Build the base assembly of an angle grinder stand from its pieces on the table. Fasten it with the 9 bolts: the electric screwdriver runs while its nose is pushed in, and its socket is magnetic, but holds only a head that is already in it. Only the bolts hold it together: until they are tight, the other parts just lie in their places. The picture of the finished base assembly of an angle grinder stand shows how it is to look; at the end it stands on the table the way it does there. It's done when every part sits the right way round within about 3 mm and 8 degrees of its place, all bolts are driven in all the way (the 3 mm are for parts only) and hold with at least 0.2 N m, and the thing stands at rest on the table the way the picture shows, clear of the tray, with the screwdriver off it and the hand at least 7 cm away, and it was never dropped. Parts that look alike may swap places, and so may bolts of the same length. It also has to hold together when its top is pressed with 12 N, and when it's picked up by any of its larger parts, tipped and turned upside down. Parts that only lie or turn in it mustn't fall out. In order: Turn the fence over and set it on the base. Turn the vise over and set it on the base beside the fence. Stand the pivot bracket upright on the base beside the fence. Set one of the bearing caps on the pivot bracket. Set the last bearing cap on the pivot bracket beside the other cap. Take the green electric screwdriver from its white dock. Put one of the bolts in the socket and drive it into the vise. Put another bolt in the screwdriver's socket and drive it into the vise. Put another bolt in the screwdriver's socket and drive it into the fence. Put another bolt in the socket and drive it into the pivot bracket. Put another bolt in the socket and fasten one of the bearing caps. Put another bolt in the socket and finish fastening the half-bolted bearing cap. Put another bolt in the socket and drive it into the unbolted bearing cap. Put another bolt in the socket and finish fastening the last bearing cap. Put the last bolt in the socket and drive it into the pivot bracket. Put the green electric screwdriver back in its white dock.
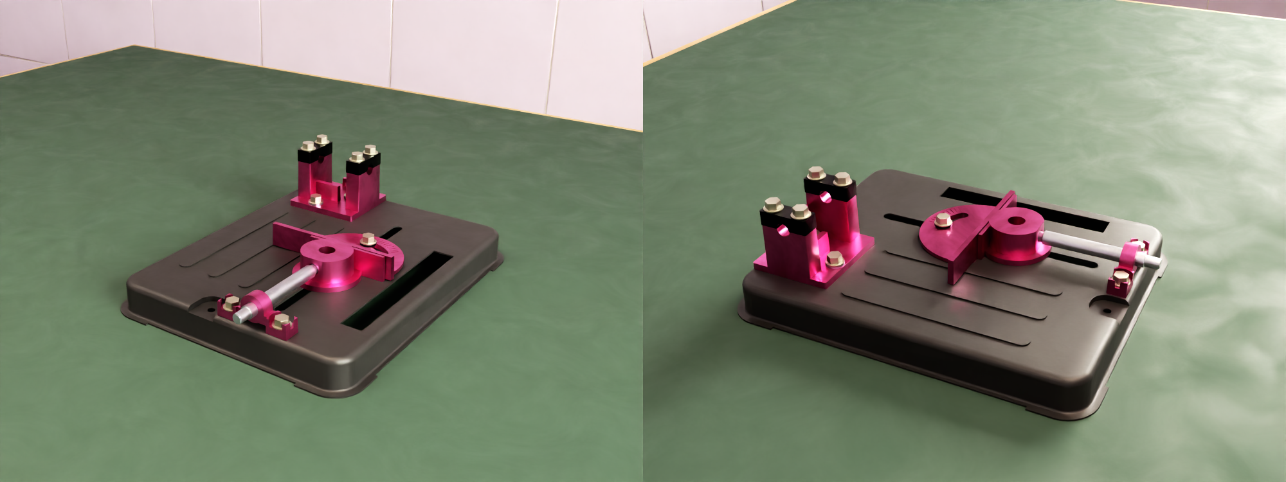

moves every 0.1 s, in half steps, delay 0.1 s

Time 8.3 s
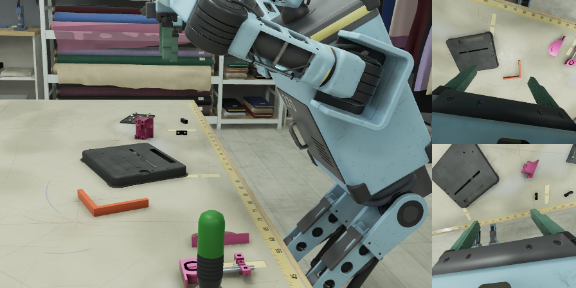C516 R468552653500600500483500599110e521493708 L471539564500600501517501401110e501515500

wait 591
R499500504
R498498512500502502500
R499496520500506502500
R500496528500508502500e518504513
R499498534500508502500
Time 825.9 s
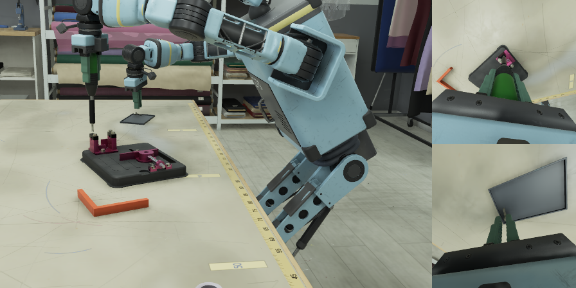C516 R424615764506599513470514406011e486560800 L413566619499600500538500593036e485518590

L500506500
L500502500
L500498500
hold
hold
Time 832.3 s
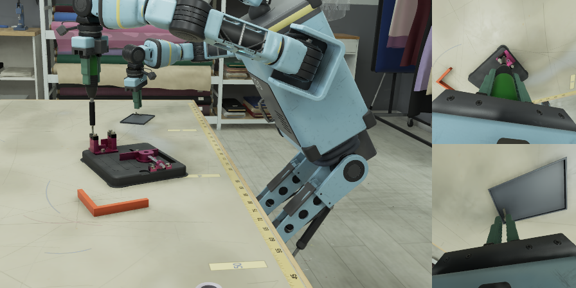C516 R424615764506599513470514406011e486560800 L413567619500600500538500593036e485518589

L500500500
hold
L500502502
hold
L502502502
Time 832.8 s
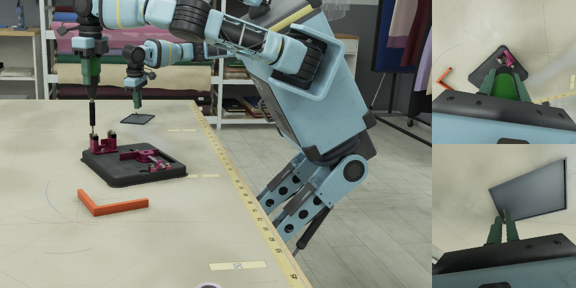C516 R424615764506599513470514406011e486560800 L413567619499600500538500593036e485518589

L504502503
L500498500500500500500
hold
hold
hold
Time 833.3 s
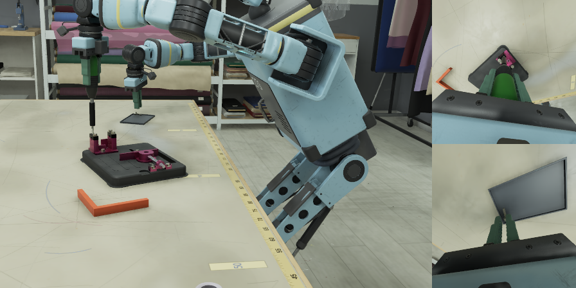C516 R424615764506599513470514406011e486560800 L413567619499600500538500593036e485518589

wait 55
L500496500
hold
hold
L500500500
hold
hold
L500500498
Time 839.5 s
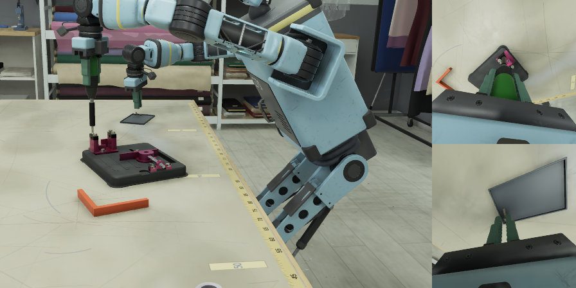C516 R424615764506599513470514406011e486560800 L413567619499600500538500593036e485518589

L502500498
L504500499
L504500501
L502500502
L501500504
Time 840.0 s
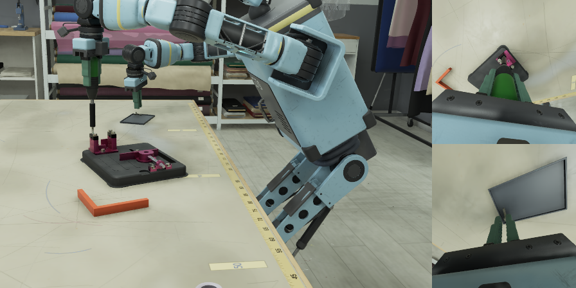C516 R424615764506599513470514406011e486560800 L413568619499600500538501593036e485518588

L499500504
L498500502
L496500499
L498500498
L500500498
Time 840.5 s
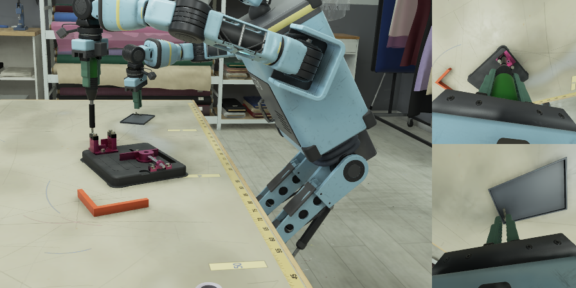C516 R424615764506599513470514406011e486560800 L413569619500600500538500593036e484519589

L502500498
L502504498
L502508500
L502510500
L500508500
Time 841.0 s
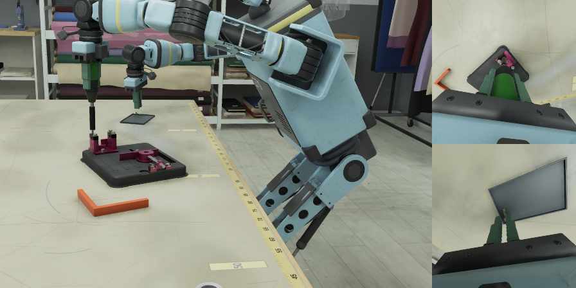C516 R424615764506599513470514406011e486560800 L413571619499600500538500593036e485520588

L500508500
L500510500
L500498500
hold
hold
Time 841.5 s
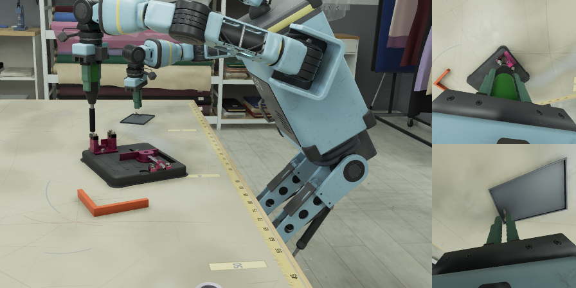C516 R424615764506599513470514406011e486560800 L413572619499600500538500593036e485520588

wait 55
L500500500
L502506500
L502512500
L500516500
L500518500
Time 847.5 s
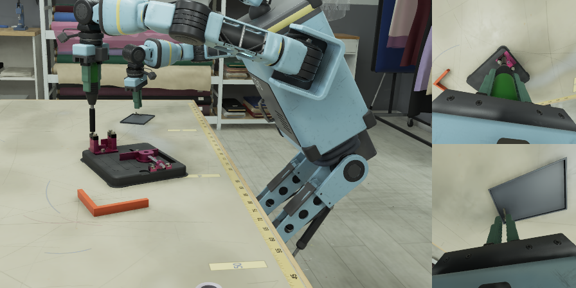C516 R424615764505599513470514406011e486560800 L413572619499600500537501593036e485520588

L500518498
L500518498
hold
hold
L500520500
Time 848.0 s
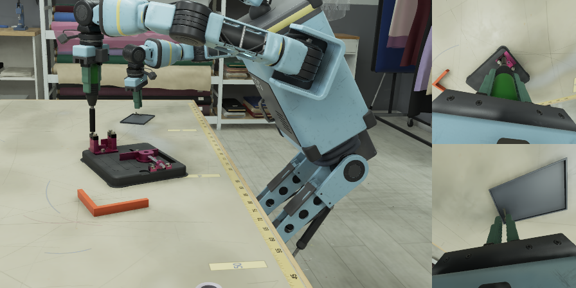C516 R425615764505599513470514406011e486560800 L413573619499600500537500593036e485521587

hold
hold
hold
L500520500
hold
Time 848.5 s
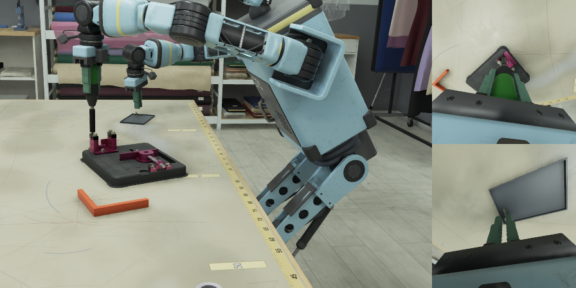C516 R425615764505599513470514406011e486560800 L413573619499600500537501593036e485521587

L502520500
hold
hold
L500520500
L500520500
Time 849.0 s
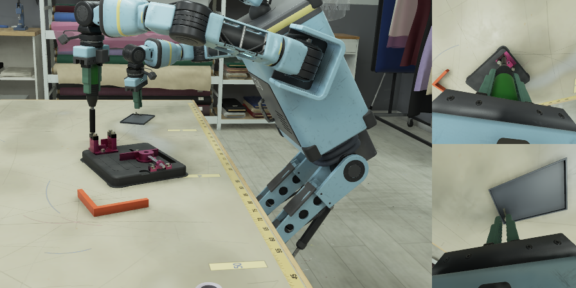C516 R425615764505599513470514406011e486560800 L413573619498600500537501593036e485521587

L500522500
hold
L500522500
hold
L500522500
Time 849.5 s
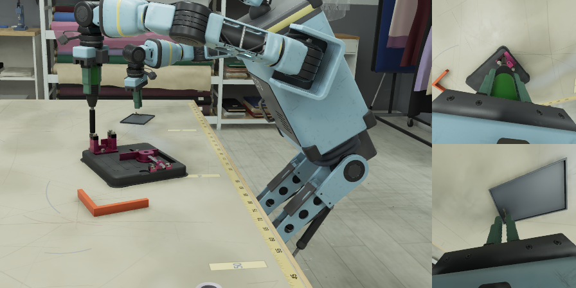C516 R425615764505599513470514406011e486560800 L413574619498600500537501593036e484521587

hold
L500522500
hold
hold
hold
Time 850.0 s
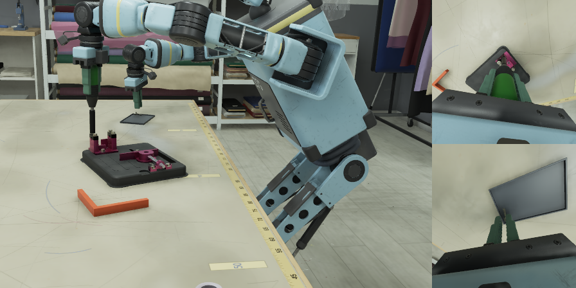C516 R425615764505599513470514406011e486560800 L413574619498600500537501593036e484521587

L502522500
hold
hold
hold
hold
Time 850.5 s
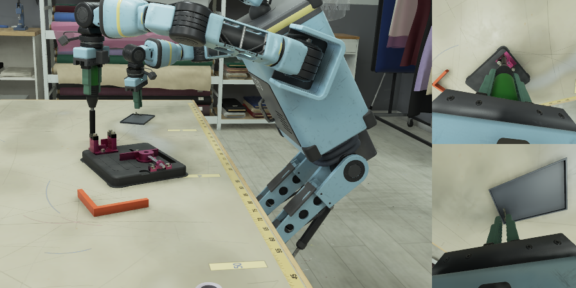C516 R425615764505599513470514406011e486560800 L413574619498600500537501593036e485521587

hold
hold
hold
hold
hold
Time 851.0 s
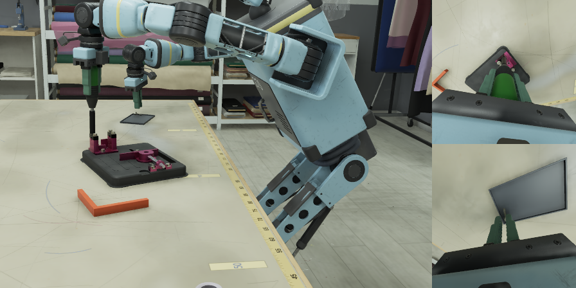C516 R425615764505599513470514406011e486560800 L413574619498600500536501593036e485521587

hold
hold
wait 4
L500520500
hold
hold
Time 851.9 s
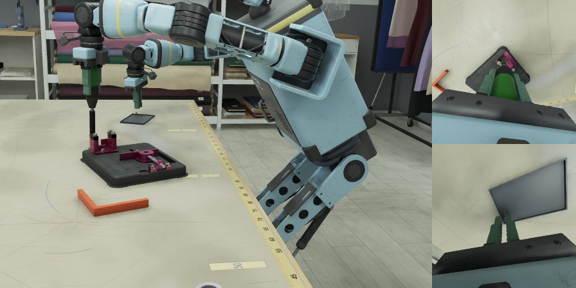C516 R425615764505599513470514406011e486560800 L413574619498600500537501593036e485522587

L502520500
hold
hold
hold
hold
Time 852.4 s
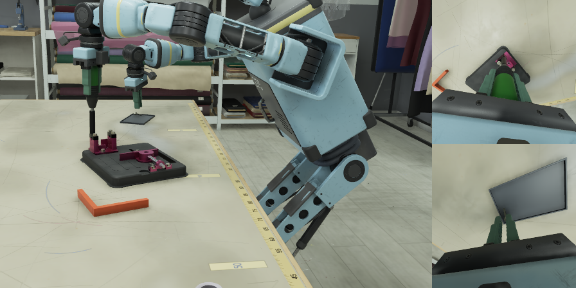C516 R425615764505599513470514406011e486560800 L413574619498600500537501593036e485521587

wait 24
R498502500
R500508500 L500516500
R500516498 L502510500
R500524500500498500500 L502500500
R500528502 L502486500
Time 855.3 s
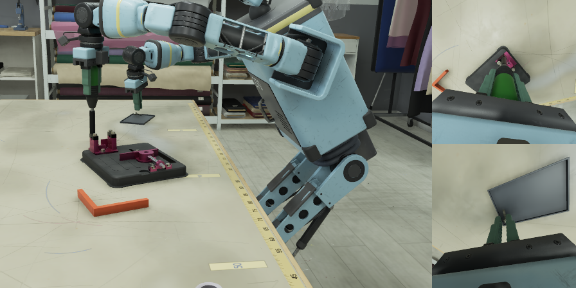C516 R425618764505599513470514406011e486561800 L413574619498600500537501593036e485521587

R502524502 L502474500
R502518500 L504456503
R504512503 L508446513
R502506502500500500503 L514448528500500498500
L523450548501500496500
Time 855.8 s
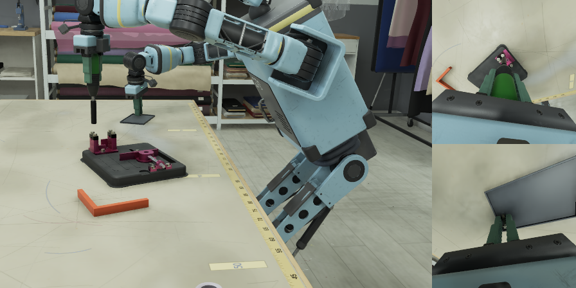C516 R425623764505599513471514405011e486562799 L414565621499600500537500593036e485518589

R500500500500500500489 L532450561501500496500
L542454571501500494500
L547458578501500494500
L545462577501500494500
L542462575501500494500
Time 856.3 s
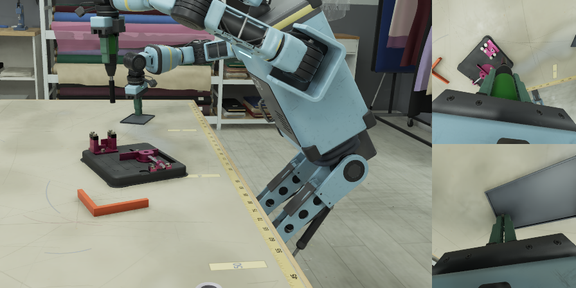C516 R425623764505599513471514405005e486562800 L424553639504600501538498593036e486511596

R500498500 L540468570501500494500
R500492498 L536478562501500494500
R499480490497498504500 L526498544e503490521
R501470478497496508500 L516512529
R506464458494492515500 L508516513
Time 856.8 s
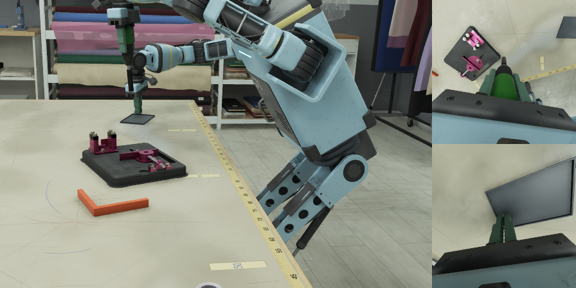C516 R425620763503599512472513405005e486562800 L433548655509600501537496593036e487507604

R509462437493488521500 L503516505
R510466417492486527500
R507470406489484531500 L500502498
R510470400489484533500
R512466403491484533500
